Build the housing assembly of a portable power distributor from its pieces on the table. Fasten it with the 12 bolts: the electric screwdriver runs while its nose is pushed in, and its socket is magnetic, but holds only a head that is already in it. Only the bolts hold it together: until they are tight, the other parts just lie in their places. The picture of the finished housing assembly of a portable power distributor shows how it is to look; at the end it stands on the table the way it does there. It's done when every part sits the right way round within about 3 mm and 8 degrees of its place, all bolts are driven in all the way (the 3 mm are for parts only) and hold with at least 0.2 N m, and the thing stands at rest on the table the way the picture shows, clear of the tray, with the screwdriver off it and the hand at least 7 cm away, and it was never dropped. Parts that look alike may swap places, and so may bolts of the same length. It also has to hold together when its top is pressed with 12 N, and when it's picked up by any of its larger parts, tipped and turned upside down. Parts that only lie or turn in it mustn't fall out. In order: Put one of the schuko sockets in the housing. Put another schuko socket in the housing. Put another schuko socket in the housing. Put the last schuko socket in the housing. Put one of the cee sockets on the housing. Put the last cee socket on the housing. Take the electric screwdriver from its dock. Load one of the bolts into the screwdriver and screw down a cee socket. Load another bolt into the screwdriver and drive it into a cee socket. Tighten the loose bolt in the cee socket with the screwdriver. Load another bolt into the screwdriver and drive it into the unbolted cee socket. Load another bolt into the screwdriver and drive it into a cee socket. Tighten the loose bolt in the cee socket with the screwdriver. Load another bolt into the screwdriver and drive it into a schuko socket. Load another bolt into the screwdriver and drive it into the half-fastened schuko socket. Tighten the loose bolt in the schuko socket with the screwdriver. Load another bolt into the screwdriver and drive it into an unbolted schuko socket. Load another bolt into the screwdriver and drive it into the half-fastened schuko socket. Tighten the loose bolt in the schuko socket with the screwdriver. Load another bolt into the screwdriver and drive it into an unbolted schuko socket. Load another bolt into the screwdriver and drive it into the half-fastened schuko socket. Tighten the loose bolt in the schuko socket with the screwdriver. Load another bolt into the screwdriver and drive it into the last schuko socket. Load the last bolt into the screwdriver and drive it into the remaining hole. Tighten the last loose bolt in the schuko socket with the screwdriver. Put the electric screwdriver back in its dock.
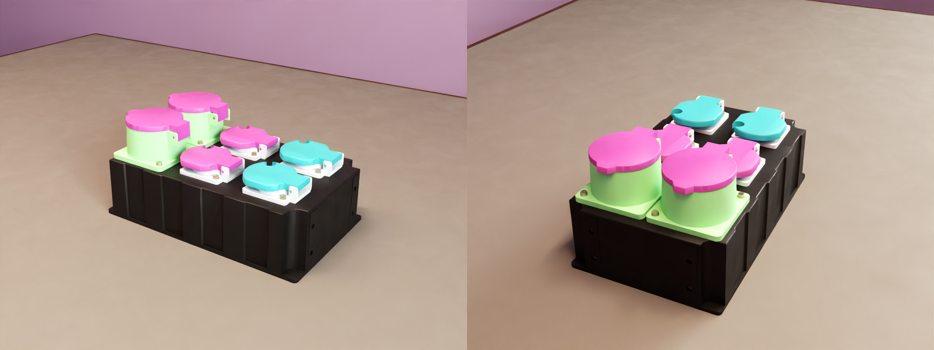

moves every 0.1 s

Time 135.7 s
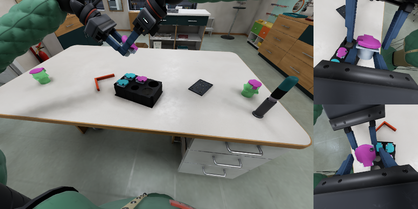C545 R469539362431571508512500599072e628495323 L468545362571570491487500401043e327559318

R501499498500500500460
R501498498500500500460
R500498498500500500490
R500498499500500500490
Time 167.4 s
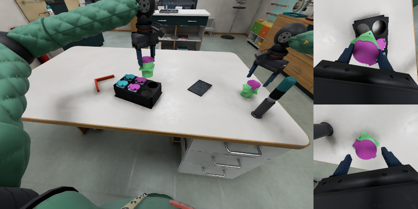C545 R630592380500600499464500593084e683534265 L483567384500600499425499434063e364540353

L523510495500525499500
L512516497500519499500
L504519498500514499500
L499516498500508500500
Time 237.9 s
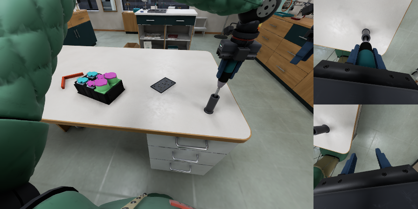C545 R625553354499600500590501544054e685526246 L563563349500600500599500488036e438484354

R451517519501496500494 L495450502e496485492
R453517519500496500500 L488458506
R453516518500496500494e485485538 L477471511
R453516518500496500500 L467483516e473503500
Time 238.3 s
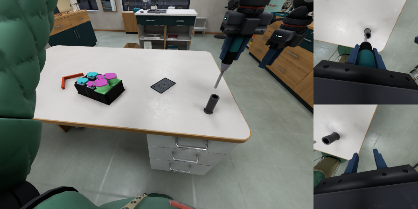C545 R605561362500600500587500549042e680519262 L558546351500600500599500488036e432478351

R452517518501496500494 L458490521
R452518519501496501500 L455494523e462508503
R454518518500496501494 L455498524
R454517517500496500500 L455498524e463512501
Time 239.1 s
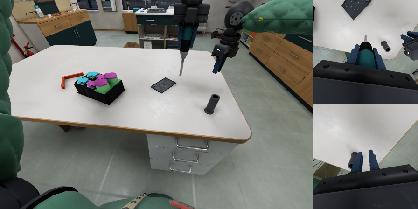C545 R567577378500600500581500559018e662511296 L521544372500600500599500488036e397485348

R453517518501496500493e467501543 L453498525e467514496
R454517518501496500500 L454497524
R453517518500496501500 L454497524
R454516518500496501500e463505540 L454497524e471515494
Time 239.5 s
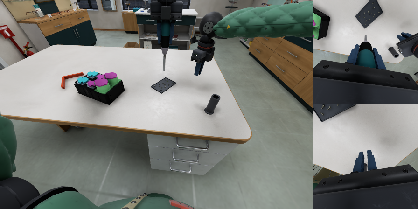C546 R550584385500600500577500563011e648511312 L504544381500600500599500488036e381490344

R453517518501496500500 L453497525
R453516517501496500500 L455497524e474513493
R453518518500496500500 L455497524
R454518518500496500500 L454497525
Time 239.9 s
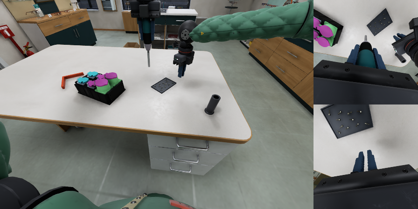C546 R528593394500600499573500568011e632513327 L483544394500600500599500488036e368495339

R459519516501497500500 L455497525e479514493
R467519513501497500500 L457497523
R477520508501497501500e475514519 L457496523
R489518504501498501500 L458498524
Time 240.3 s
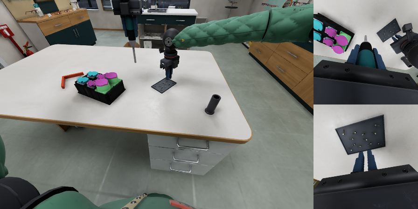C546 R513602400501600500570500572011e619517337 L463544404500600500599500488036e358500334

R496515501 L460498522e488511496
R500511500 L462499520
R501504499 L469499516
L479502510
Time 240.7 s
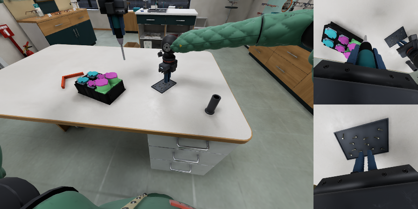C546 R512607400500600500569500572011e618519339 L447544413500600500599500488036e352504331

L488502505
L495502502
R501499499
hold
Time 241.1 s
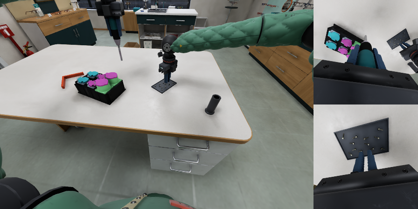C546 R512607400500600500569500572011e618519339 L443546415500600500599500488036e350506331

L501497499
Le505499504
hold
hold
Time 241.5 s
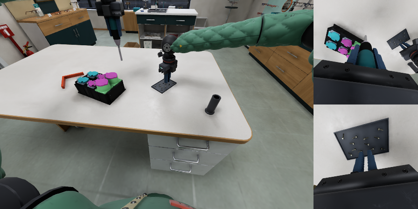C546 R512607400500600500569500572011e618519339 L443546415500600500599500488036e350505330

hold
hold
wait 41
R501499501500501500503
R500501506500505500500
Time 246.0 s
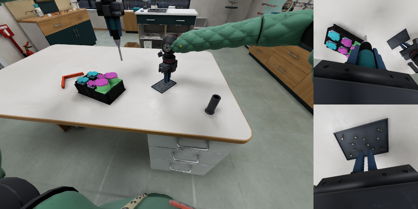C546 R512607401500600500570500571014e618519339 L443546415500600500599500488036e350505330

R500503509500511500500
R500503508500517500495
R500502505500523500500
R500501503501527500500
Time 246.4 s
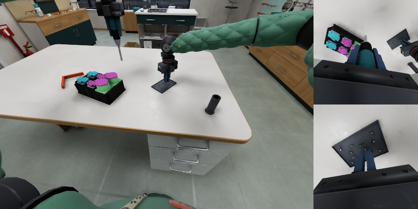C546 R512609405500600500587500549008e616520340 L443546415500600500599500488036e350505330

R501500502501528500500e492499504
R501499502500529500500
R501499502500529500500
R501500502500529500500
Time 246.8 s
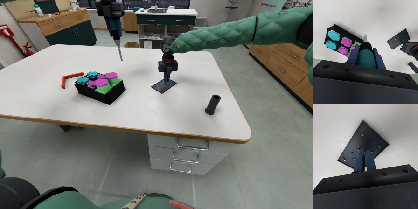C546 R512610406500600500600500508008e614518340 L443547415500600500599500488036e350505330

R501500501500529501500e492499503
R500500501500530500500
R501499501500528500500
R500499502500528500500
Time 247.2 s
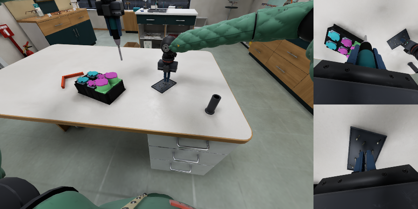C546 R512610407500600500594500465008e612514340 L443546415500600500599500488036e351505330

R501500502500529500500
R500500502500529500500
R501500502500529500500
R501500501500529500500
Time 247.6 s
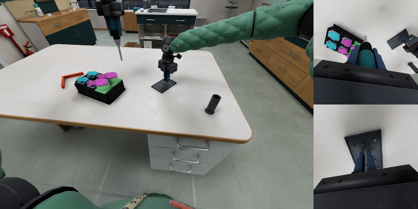C546 R512611408500600500574500433008e610512340 L443546415500600500599500488036e351505330

R501500501500529500500e489497504
R500500502501529500500
R500499503501526500500
R500501504500520500500
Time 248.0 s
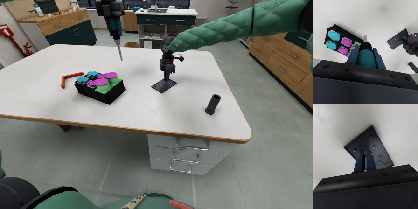C546 R512611409500600500541500409008e608509340 L443546415500600500599500488036e351505330

R501502506500514500500
R501502506500508500500
R501501504
R500500501500501500500
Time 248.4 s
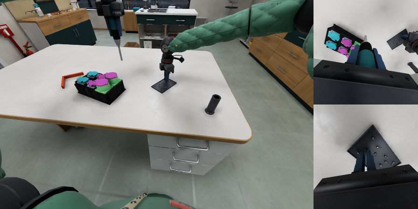C546 R512613412500600500528500404008e606509341 L444546415500600500599500488036e351505330

hold
hold
hold
R501498499
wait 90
R501500498
R501502498
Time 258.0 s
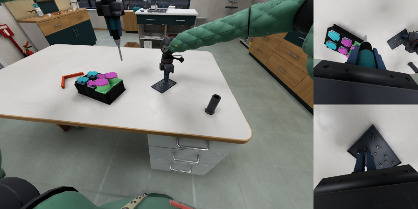C546 R511613412500600500528500404008e606510341 L444546415500600500599500488036e351505330

R501503499
R501503499
R501503499
R501502499
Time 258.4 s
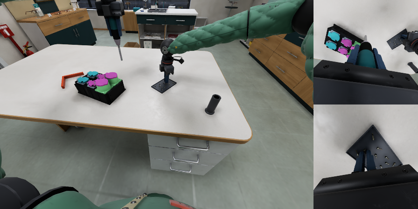C546 R512615412500600500528500404008e606511341 L444546415500600500599500488036e351505330

R501501499
R501501499
R501498499
hold
hold
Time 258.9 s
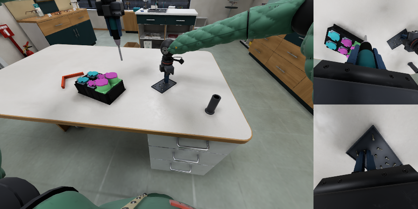C546 R512615412500600500528500404008e606511342 L444546415500600500599500488036e351505330

hold
hold
hold
R501499499
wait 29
R501499499500500500497
hold
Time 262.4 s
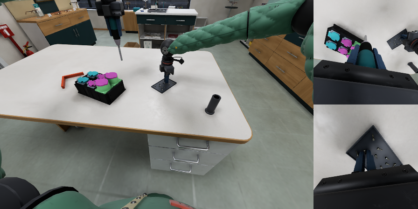C546 R512615412500600500528500404008e606511342 L444546415500600500599500488036e351505330

hold
R500499499500500500497
hold
hold
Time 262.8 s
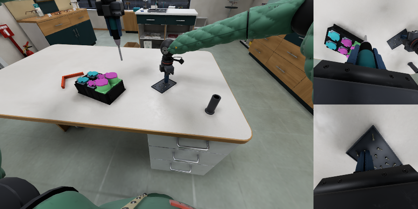C546 R512615412500600500528500404002e606511342 L444546415500600500599500488036e351505330

R501499499501500500504
R500493497501498501500 L510493498
R499484495501495503500 L521488496
R498480491502489506500 L535483495
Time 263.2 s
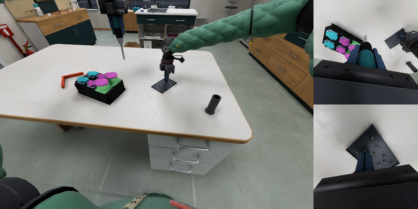C546 R511611411498600501533502406002e608510340 L449544415500600500599500488036e353504332

R496482485504485508500 L542480494e531488518
R493487480505481509500 L547479493
R492491477506479510500 L547479493e535486519
R491493476507479511500 L543480494
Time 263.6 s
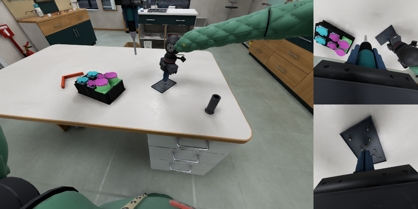C546 R508607403483598506557515419002e618512336 L468536413500600500599500488036e365497338

R491493475508479511500 L539482494
R492493474509479510500 L531488494e528494513
R492492475510479510500 L522493496
R492492475510479510500 L513497497
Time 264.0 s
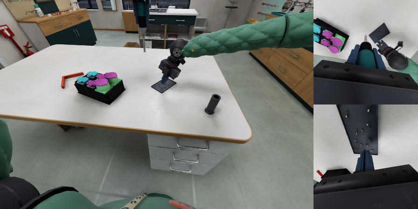C546 R504604392466593512575534444002e629517331 L480532411500600500599500488036e374492341

R491491475511479510500 L507499498
R491490477512480509500e519517491 L502500499
R491488480513481509500 L500499499
R489484485515481509500
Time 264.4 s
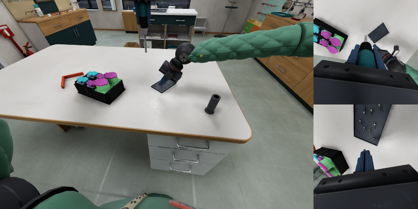C546 R500600383450585516582552475002e639522326 L481533411500600500599500488036e375493342

R487480489515482508500
R486477493516482508500
R486475495517483508500
R487475496517484508500
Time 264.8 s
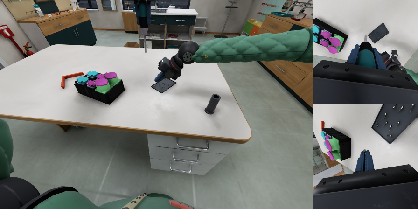C546 R494590381436574520577563511002e643527323 L481533411500600500599500488036e375493342

R486475497518484508500e505515499
R488478502518485507500
R490480508519486507500
R494484515520487507500
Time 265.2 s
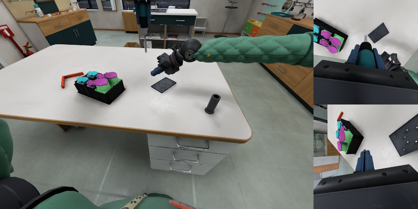C546 R489581383424561523564562545002e646532322 L481533411500600500599500488036e375493342

R497488520521488507500
R498490523521488507500
R498489524522489507500
R498489524523490507500
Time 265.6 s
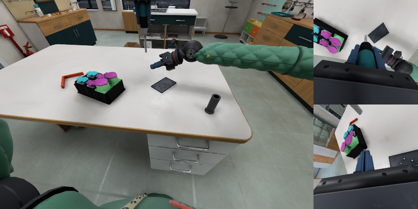C546 R488577394415545526549549572002e647545323 L481533411500600500599500488036e375493342

R498490524523491506500
R498491524523492506500
R498490523523492506500
R496491521523494506500
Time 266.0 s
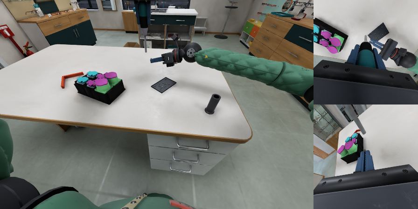C546 R487573404408529528535525590002e646564324 L481533411500600500599500488036e375493342

R492492520523495506500
R487495515520496505500
R484498509515497504500
R486499504510499503500
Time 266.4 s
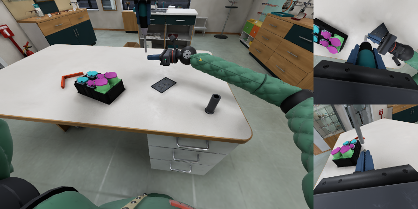C546 R482572410405516528529502596002e639582326 L481533411500600500599500488036e375492342

R489499501
R494498500502500500500
hold
hold
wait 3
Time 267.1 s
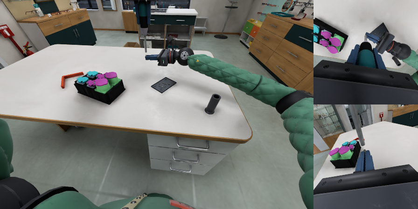C546 R480572411405514529529499596002e637584327 L481533411500600500599500488036e375492342

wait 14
L500500498
L500503498
L500505499
L500504499
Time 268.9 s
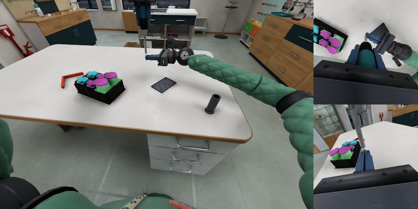C546 R480572411405514529529499596002e637584328 L480535411500600500599500488036e375493342

L500503499
L500501499
L500501498e505502505
L500502498
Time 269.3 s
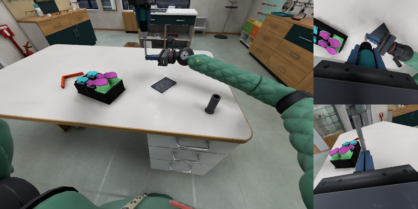C546 R480573411405514529529499596002e637584327 L480536411500600500599500488036e374494342

L500502498
L500503499
R501496499
hold
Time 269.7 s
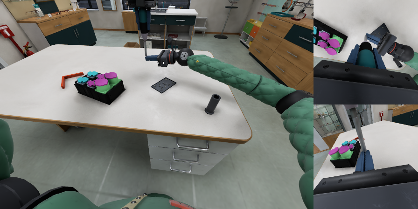C546 R480573411405515529529500596002e637584327 L480538411500600500599500488036e374495342

hold
hold
L500499498
L500498498
L500497498
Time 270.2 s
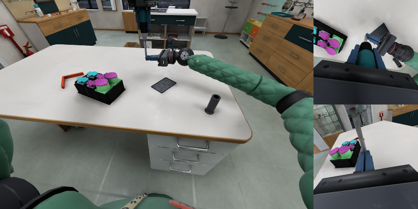C546 R480573411405515529529499596002e637584327 L480538411501600500599500488036e374495342

hold
R500497499500500501500
hold
hold
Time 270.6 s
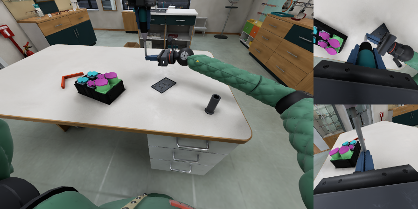C546 R480573411405515529529500596002e636584327 L480538411500600500599500488036e374494342

hold
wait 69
R500498498500500500514
R500498498500500500507
hold
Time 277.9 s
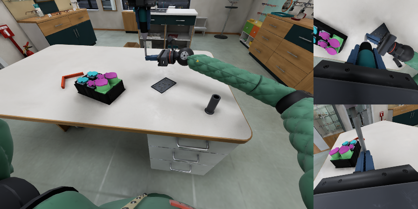C546 R480573411405515528529500596008e637584328 L480538411500600500599500488036e374495342

L501498499
R504498495501500499500 L495497497
R512499489503499496500 L486495494
R515501479505498490500e516482492 L474494487e481505491
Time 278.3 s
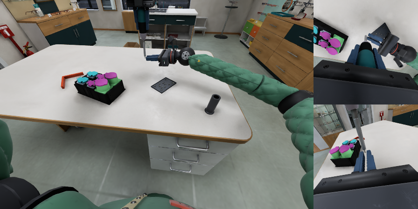C546 R482573409406517528528497596008e639583326 L477538410500600500599500488036e371495341

R513505468507496483500 L467496480
R508507459510495477500 L463500474
R505512454511493474500 L461504471e466512481
R504515456511491473500 L462505471
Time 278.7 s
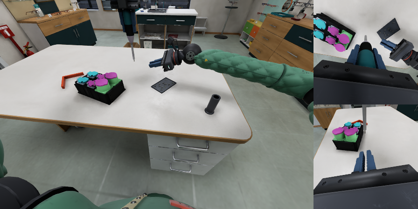C546 R486576396411537526520480596008e647564323 L464538402500600500599500488036e356498332

R506520461510490472500 L462505471
R511525470509488472500 L462505470e467515476
R516532481508486472500 L462505470
R520535494507485473500e488482510 L465505471
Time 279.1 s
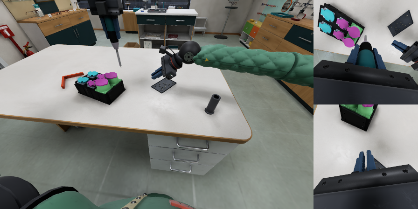C545 R490586382428566521493463593008e646551324 L448542390500600500599500488036e341504320

R522533508506484474500 L471508476
R522526521504483474500 L479510482
R519519531503483474500 L488512489
R517514538502482475500 L494511494e496506498
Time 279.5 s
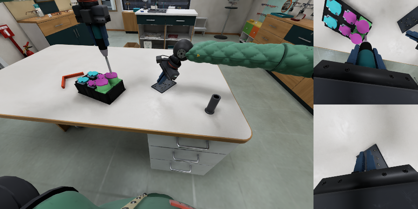C545 R500600389457589512454466582008e639544331 L436547381500600500599500488036e332510313

R517511542501480475500 L499508497
R515510539499481477500 L501502499
R513511532498483479500e456488524 L501499499
R510514524498485482500
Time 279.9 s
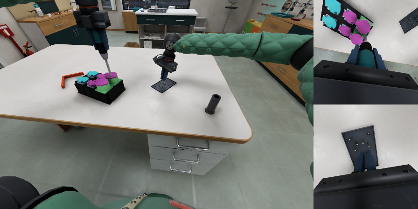C546 R506605405487599503425488565008e622536340 L436550380500600500599500488036e331511312

R507515515498489487500
R504515506499493492500
R502511501500497496500
R501506500
